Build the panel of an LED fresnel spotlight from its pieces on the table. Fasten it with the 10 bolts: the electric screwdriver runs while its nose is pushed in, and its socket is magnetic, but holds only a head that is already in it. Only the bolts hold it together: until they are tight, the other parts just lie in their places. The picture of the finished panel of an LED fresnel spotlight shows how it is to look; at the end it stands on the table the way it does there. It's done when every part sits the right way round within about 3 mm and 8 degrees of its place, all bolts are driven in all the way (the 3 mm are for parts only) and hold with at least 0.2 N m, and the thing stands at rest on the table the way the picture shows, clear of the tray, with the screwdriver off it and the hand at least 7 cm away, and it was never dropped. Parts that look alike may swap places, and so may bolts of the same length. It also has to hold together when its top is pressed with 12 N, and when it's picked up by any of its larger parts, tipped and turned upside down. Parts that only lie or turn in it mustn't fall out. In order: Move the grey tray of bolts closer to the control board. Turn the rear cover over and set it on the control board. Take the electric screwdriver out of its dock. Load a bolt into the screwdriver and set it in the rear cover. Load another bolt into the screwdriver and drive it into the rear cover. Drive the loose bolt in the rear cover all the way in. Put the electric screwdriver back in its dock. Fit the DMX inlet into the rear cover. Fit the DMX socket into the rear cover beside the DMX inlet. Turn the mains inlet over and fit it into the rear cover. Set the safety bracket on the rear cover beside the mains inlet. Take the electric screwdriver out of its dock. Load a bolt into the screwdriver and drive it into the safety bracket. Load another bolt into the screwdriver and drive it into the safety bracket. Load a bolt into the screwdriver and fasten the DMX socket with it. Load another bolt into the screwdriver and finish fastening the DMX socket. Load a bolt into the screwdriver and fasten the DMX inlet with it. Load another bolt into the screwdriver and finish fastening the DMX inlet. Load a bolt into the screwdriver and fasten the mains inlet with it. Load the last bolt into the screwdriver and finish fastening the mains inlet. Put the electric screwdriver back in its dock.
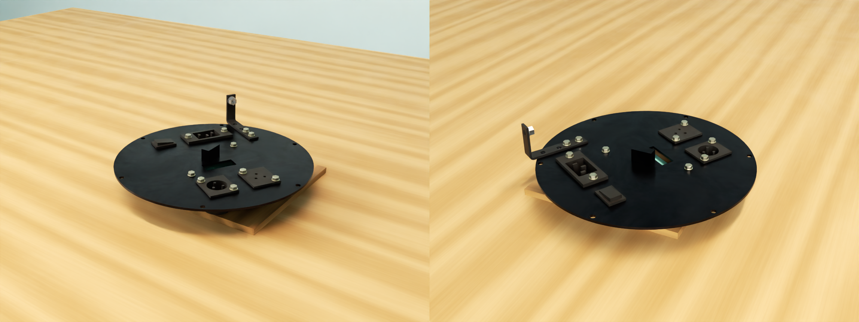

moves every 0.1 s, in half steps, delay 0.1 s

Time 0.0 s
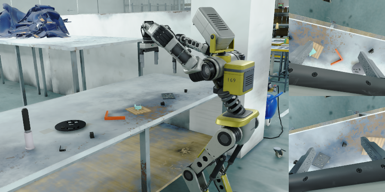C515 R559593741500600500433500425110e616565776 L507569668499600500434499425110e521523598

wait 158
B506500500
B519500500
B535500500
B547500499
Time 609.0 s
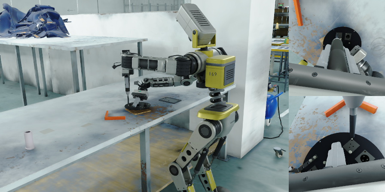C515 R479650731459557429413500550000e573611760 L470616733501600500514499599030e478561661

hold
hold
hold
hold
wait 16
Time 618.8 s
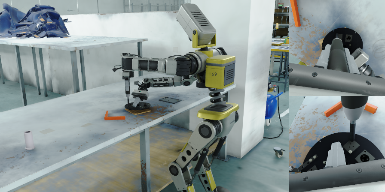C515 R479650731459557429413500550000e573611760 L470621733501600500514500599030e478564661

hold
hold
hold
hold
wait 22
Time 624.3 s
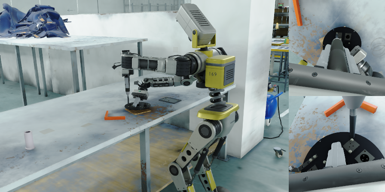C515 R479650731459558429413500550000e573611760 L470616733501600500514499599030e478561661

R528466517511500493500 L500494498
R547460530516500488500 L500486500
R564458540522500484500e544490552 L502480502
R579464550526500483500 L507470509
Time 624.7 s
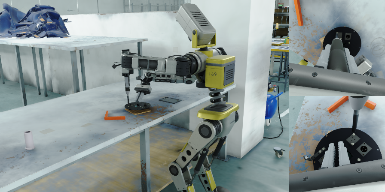C515 R489641737464569437414501550010e581609770 L470614733501600500514499599030e478560661

R586472557529502479500 L514466514
R590478559531502477500 L526466519
R590482557531500477500 L535470526e511478523
R590488559531500479500 L547476532
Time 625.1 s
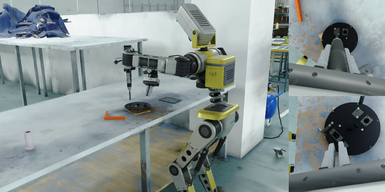C515 R506636748474584453415502552010e589605779 L474608737501600501514499599030e479558664

R587492561531502479500 L558482537
R589500561531502477500 L569486542
R589504563533500478500e545482526 L577488547
R589514563533500480500 L590492555
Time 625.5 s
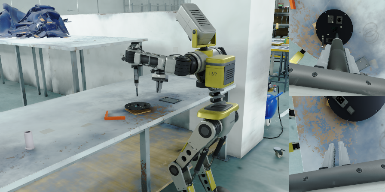C515 R527635763489597478416502554010e603598789 L490604747501600500514499599030e484555675

R589520561531502479500 L600496560
R587526561531502479500 L598498560
R585532560533502480500 L587500551
R582538558531502479500 L566500536
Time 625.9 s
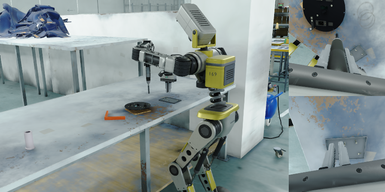C515 R544639775501600499417502556010e612595792 L508604758501600500514500599030e492554686

R574538555528502481500 L544500521
R561536544524502487500 L521500511
R547534530517502490500
R528526517511500493500
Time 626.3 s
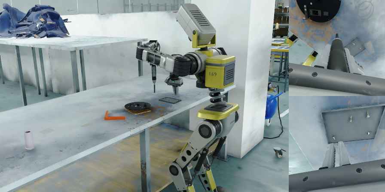C515 R559648785513597518418500557010e621594793 L517604762501600501514499599030e498554692

R511518507
hold
hold
R500500500
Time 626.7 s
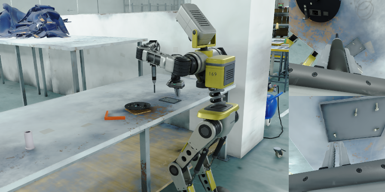C515 R562651787515596521418500557010e623595792 L516604762501600501514499599030e498554692

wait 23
R500504500
R500510500500498500500
R500520498500496500500
R498524498500496500500
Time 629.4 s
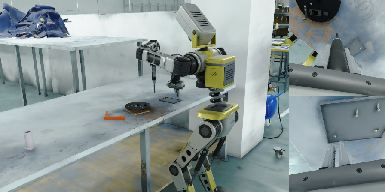C515 R562652787515596522417500556010e624595792 L516604762501600501514499599030e498554692

R498522498500496500500
R498518500
R500514500
R500508500
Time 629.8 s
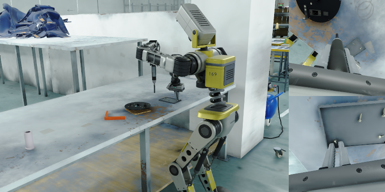C515 R561657787515596522416500554010e623597792 L516604762501600501514499599030e498554692

R500504500
hold
R500502500500500500490
hold
hold
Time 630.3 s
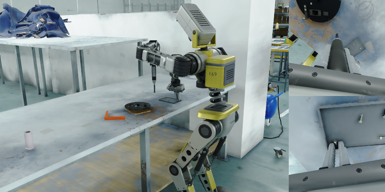C515 R561658787515596522416500554004e623597791 L516604762501600501514499599030e498554692

hold
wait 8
R500498498
R500492498
R494480497495500505500
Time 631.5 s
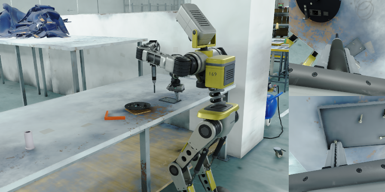C515 R561657787515596522416500554002e623597792 L516604762501600501514499599030e498554692

R483470492488502513500
R469464486479504522500
R454462478468506530500
R443464471457508537500
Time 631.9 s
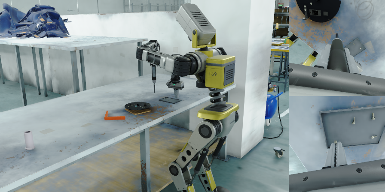C515 R558652785506599513417497556002e625595792 L516604762501600501514499599030e498554692

R434468466450508544500
R428474465448510548500
R426482465444510548500
R426490465442508546500
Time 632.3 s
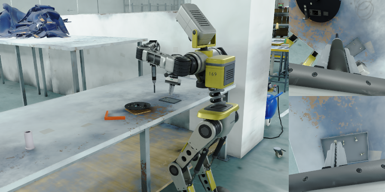C515 R542644777470592475423493564002e630597791 L516604762501600501514499599030e498554692

R426496465442506544500
R430500465447506540500
R436504466456506535500
R446506465467504526500
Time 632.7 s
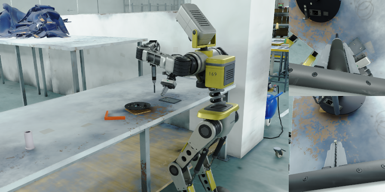C515 R528643770447565446427497569002e628605787 L516604762501600501514499599030e498554692

R456506467478502516500
R469504474487502509500
R482504482
R491502489 L502498500
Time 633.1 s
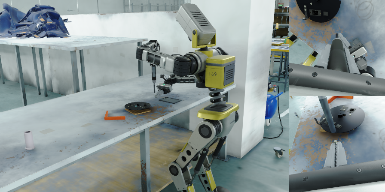C515 R518644764437546437429500571002e622613782 L516604762501600501514499599030e498554692

R496500496
hold
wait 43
L500500500
L500504500
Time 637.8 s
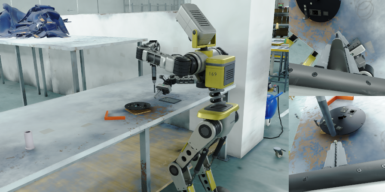C515 R517645762437546437429500571002e621614781 L516604762501600501514499599030e498554692

L500510500
L498516500
L498520502
L500516502
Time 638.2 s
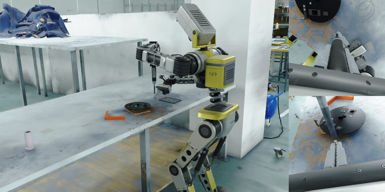C515 R517645762437546437429500571002e621614781 L516607762501600501514499599030e498556692

R500498500 L500512500
L500506498
L500504498
hold
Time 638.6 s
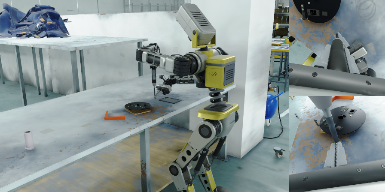C515 R517645762437546437429500571002e621614781 L516609762501600501514499599030e498557692

hold
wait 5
L502502496
L505502495
L507502493
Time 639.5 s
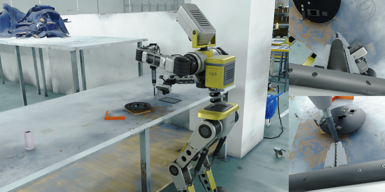C515 R517645762437546437429500571002e621614781 L516609762501600501514499599030e497557692

L507502493
L503502494
L498500496
L496500498
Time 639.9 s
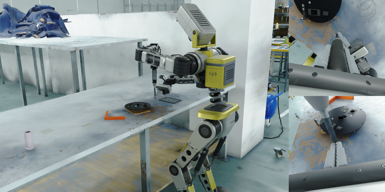C515 R517645762437546437429500571002e621614781 L517609761500600502514498599030e496556691

L496502500
L498502502
L500500504
L502500504
